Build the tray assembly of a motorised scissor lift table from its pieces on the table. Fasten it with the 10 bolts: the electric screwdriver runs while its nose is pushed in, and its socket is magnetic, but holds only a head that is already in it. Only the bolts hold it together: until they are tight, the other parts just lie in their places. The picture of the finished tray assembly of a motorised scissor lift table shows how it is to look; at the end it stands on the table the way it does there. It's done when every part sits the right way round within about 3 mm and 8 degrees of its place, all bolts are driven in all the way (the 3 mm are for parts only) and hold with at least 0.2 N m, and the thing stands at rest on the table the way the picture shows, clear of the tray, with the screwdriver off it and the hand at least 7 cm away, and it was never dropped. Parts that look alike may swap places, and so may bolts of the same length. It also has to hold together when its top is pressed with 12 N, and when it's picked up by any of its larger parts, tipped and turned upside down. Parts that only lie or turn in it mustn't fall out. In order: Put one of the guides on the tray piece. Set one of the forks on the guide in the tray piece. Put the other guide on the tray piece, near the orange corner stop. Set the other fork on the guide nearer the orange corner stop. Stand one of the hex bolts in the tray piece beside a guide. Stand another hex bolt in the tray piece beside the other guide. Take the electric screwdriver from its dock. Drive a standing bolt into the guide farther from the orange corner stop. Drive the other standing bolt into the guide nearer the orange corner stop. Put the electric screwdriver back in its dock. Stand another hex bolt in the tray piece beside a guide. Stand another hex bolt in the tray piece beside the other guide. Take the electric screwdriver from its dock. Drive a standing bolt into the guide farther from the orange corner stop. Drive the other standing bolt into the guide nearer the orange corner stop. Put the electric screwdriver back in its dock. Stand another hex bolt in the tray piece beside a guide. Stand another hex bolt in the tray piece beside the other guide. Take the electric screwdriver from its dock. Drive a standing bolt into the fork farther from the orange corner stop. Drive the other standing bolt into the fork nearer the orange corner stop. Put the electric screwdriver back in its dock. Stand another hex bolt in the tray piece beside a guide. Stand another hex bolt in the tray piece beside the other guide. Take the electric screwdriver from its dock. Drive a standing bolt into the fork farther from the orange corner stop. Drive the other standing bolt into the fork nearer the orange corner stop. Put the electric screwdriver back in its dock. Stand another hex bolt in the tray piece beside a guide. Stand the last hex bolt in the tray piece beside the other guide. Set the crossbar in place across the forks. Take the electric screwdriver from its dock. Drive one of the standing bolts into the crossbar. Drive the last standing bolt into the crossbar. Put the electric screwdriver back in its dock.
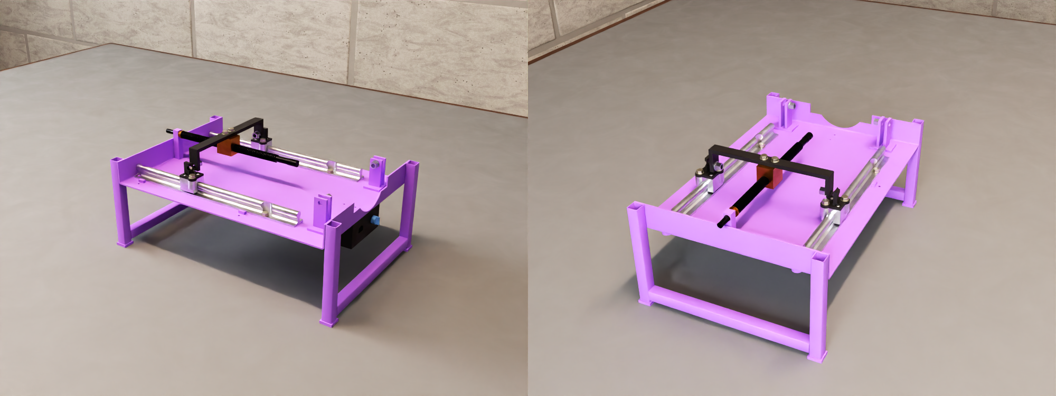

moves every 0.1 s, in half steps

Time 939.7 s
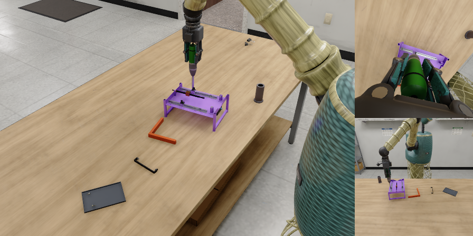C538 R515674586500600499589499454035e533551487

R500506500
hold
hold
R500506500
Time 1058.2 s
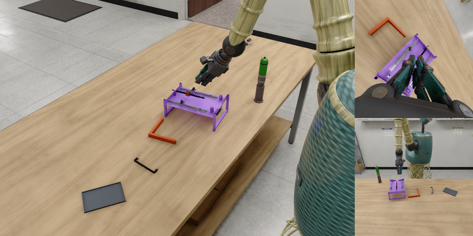C538 R525684552450581531511470595006e588526501

R565538554481542529500
R561538549481538529500e562538593
R556536541483532525500e535536569
R547538532485526520500e513534554
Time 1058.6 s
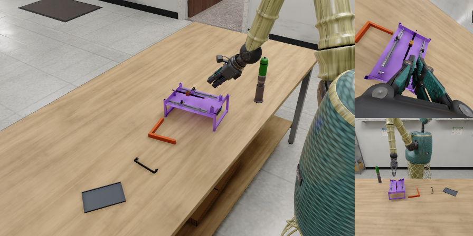C538 R537691561443575534538487591006e602534521

R539538526487522515500e495532544
R529534522490516513500e485528534
R520528515494510508500e478524524
R511524506499506504500e471518516
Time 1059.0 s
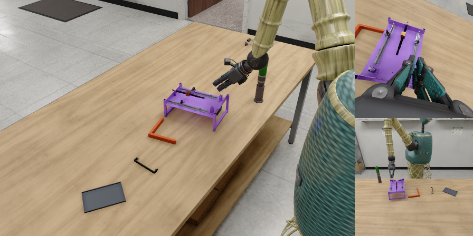C538 R545700566440572536551499586006e600540530

R504518501499504501500e467514509
R501512501e467508501
R500508500
Re487502498
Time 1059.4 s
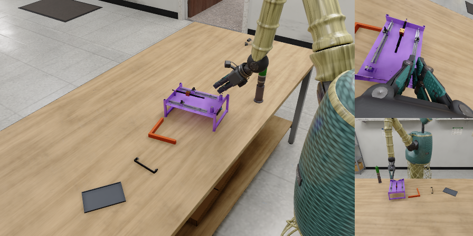C538 R545703567440572536552500586006e594543531

hold
hold
hold
hold
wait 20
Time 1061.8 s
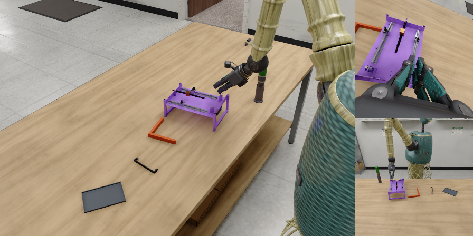C538 R545702567440572536552500586006e593543531

R501500499500502500500e490500496
R501500499500510500500e452498479
R499502499500518500500e421500467
R497504497500520500500
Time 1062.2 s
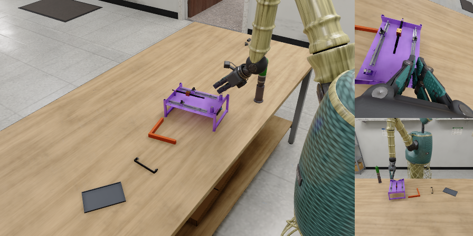C538 R545703567443572540558500582006e584542527

R500504497500518500500
R501504499500512500500
R501504499
R499504499
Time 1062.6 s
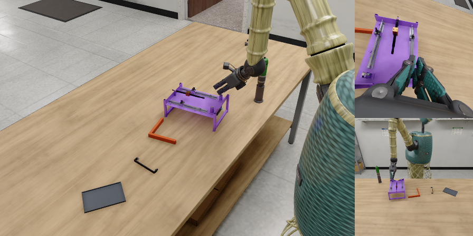C538 R545704566447572545565500576006e578543525

R500504500
hold
hold
R500500497
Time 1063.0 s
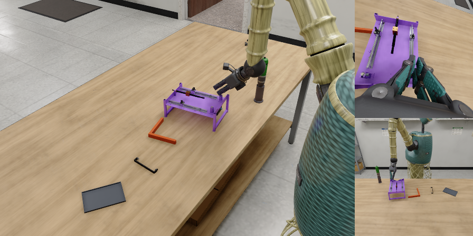C538 R545705566447572545565500576006e577544525

hold
hold
R500498500500500500511
hold
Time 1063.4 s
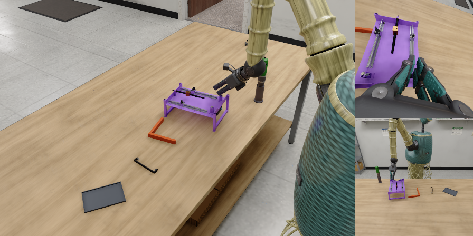C538 R545705566447572545565500576016e577544525

hold
hold
hold
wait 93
R500496497
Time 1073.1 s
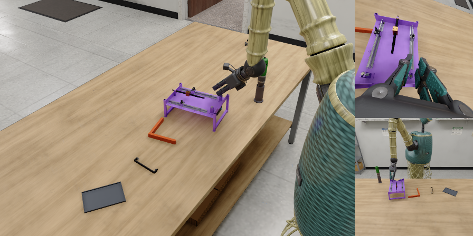C538 R545705566447572545565500576017e577544525

R500490497
R497482497
R493476496499500499500
R487474490497500494500
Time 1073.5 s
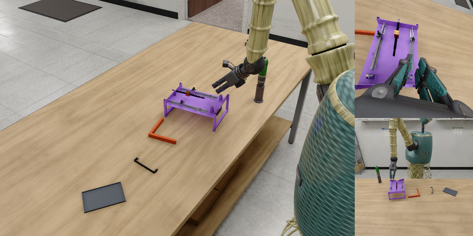C538 R544701566447572545565500576017e579541522

R476472484495500491500
R462470475490500487500
R453470468486500483500
R443472458483500480500
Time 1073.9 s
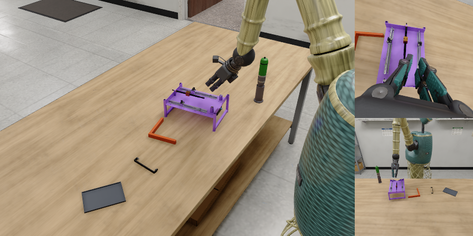C538 R535694560456581538565499576017e577533510

R435478449482498478500
R428486445479498476500
R425496439476500473500
R426502435478498471500
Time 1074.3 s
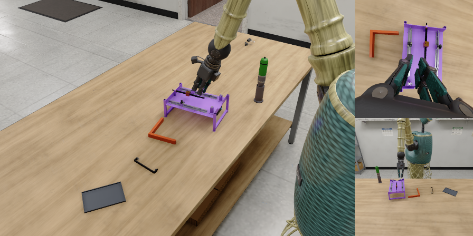C538 R519692547473593524565499576017e573530499

R429506432476498473504
R436512428478500474500
R441520424481498477500
R442526420483498483500
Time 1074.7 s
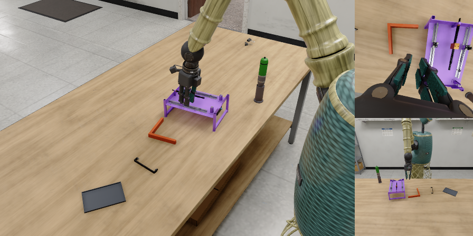C538 R504695531491599509564498577021e564533497

R441526415486500486500
R442526414488500487500
R444528415490500493500e448528486
R444532415494500497503
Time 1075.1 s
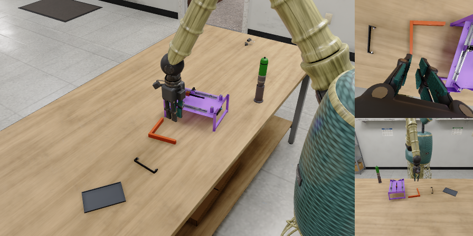C538 R491702512500600502564499577021e550539493

R444536418496500499503
R445540425497500500494
R445542431
R441544432
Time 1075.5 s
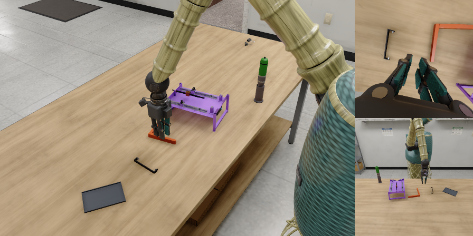C538 R479710496501600501564499577019e536546483

R439546434
R442552439
R450554451
R457554461
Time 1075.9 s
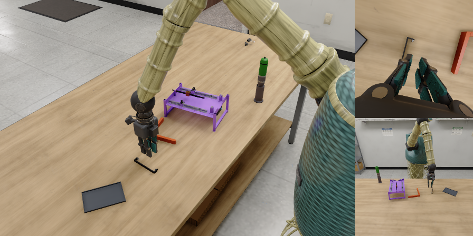C538 R466722483501600501564499577019e523557474

R464550468
R472544474
R483534483
R492528491
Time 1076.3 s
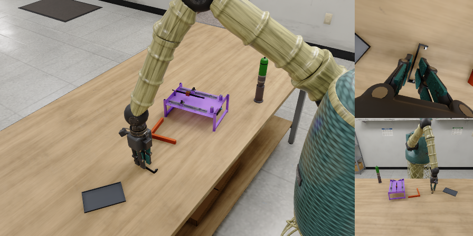C538 R461731478500600501564499577019e515566471

R499522496
R499514499
R500508500
hold
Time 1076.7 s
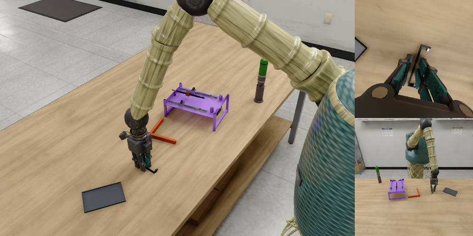C538 R461734478500600500564500577019e513568471

hold
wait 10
R501500499
R504500496
R504502496
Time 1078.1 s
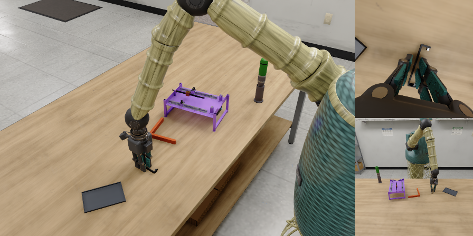C538 R461734478500600500564500577019e513568470

R503500497
hold
hold
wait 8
R500500500500500500481
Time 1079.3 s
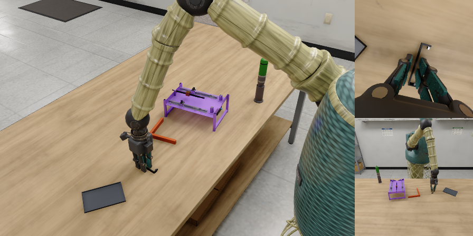C538 R462734477500600500564500577019e513568470

hold
hold
hold
hold
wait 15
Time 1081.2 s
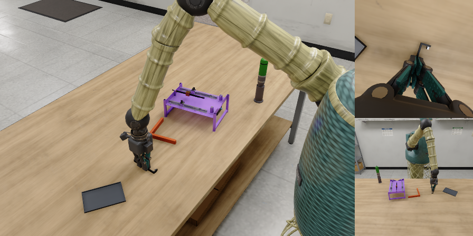C538 R461734478500600500564500577002e513568470

R503496500
R503492500500498500500
R503486503503494500500
R504478507506488497500
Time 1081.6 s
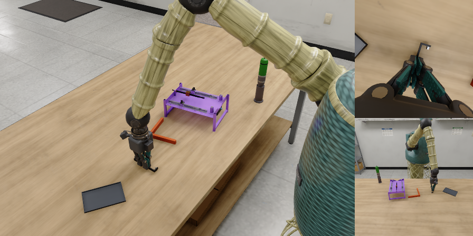C538 R462732478500600502561499579002e514567470

R507470510509480495500
R510462513510474493500
R514456520513466490500e519472476
R517448523517458486500
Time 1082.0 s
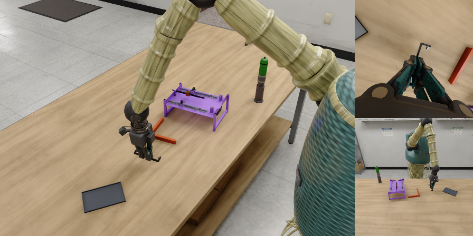C538 R465723482505599511541488591002e518561465

R518442524519450482500
R521440524519446476500
R525442529519442471500
R525442532518442469500
